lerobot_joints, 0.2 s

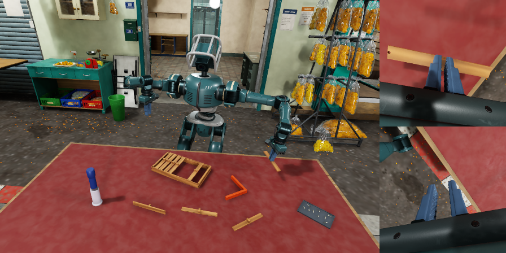R joints 102 57 -80 112 -76 106 -25, 400 -250 1035, 0 0 -100, 99 -13 0, 20. L joints 90 89 -97 90 -83 85 -60, 364 530 867, -3 -12 -99, -87 -49 9, 7. Torso joints 336. Base. Camera 1541 407 1625, -84 -28 -47, -33 94 3
{"right_j1.pos": 102.1, "right_j2.pos": 57.5, "right_j3.pos": -79.5, "right_j4.pos": 112.1, "right_j5.pos": -75.7, "right_j6.pos": 106.5, "right_j7.pos": -25.3, "right_grip.pos": 18, "left_j1.pos": 90.3, "left_j2.pos": 89.3, "left_j3.pos": -97.1, "left_j4.pos": 90.0, "left_j5.pos": -82.8, "left_j6.pos": 85.0, "left_j7.pos": -60.5, "left_grip.pos": 6, "t1.pos": 336.4, "forward.pos": 0.0, "left.pos": 0.0, "turn_left.pos": 0.0}

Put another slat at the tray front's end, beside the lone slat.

{"right_j1.pos": 102.1, "right_j2.pos": 57.5, "right_j3.pos": -79.5, "right_j4.pos": 112.1, "right_j5.pos": -75.7, "right_j6.pos": 106.5, "right_j7.pos": -25.3, "right_grip.pos": 18, "left_j1.pos": 89.4, "left_j2.pos": 89.2, "left_j3.pos": -96.0, "left_j4.pos": 92.0, "left_j5.pos": -81.8, "left_j6.pos": 84.0, "left_j7.pos": -75.8, "left_grip.pos": 0, "t1.pos": 336.4, "forward.pos": 0.0, "left.pos": 0.0, "turn_left.pos": 0.0}
